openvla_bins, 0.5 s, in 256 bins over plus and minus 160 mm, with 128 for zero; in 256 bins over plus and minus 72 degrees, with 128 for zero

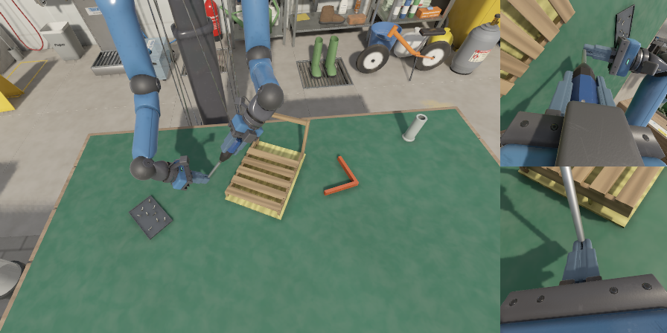R -167 46 897, 72 18 67, 32 76 -56, 2. L -67 -59 812, -56 62 55, -77 -13 -63, 34. Base. Camera 802, -6 -58 -81

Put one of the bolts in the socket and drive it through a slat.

127 128 128 128 128 128 25 131 125 125 128 128 128 65 128 128 128
